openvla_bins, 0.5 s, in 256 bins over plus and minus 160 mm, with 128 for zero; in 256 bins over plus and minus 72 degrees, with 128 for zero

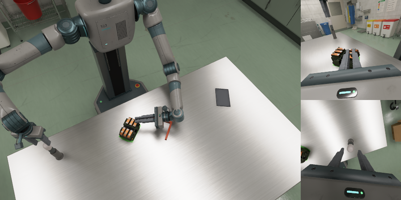R -559 221 1092, 0 51 86, -100 -2 1, 56. L -84 126 1328, -97 13 21, -1 -86 52, 11. Base. Camera 1293, 0 -52 -85

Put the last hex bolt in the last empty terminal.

128 128 128 128 128 128 112 128 129 129 128 128 128 0 128 128 128
